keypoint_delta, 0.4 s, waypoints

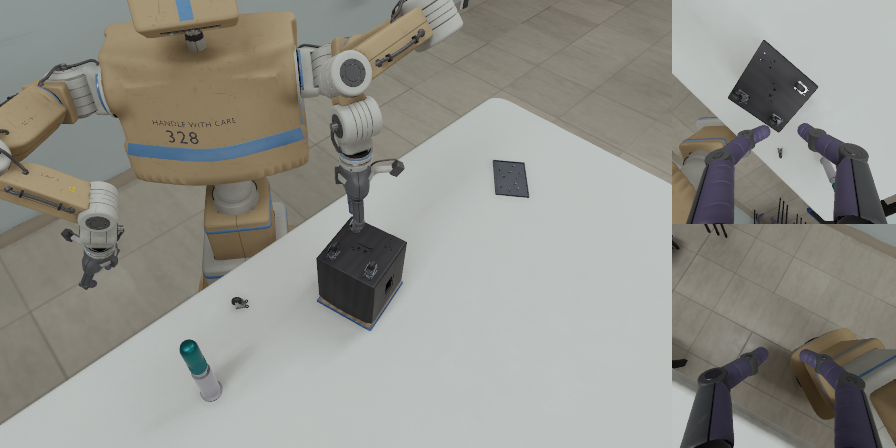R -577 951 666, -39 91 16, 39 0 92, 36, tips 0 -26 146, 0 26 146. L 25 724 638, 0 100 0, 13 0 -99, 31, tips 0 24 146, 0 -24 146. Base. Camera 1038, -1 76 65, 100 2 0

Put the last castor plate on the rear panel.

R500500500498500496501500504t500500500i500500500 L500500500t500500500i500500500 B500503562
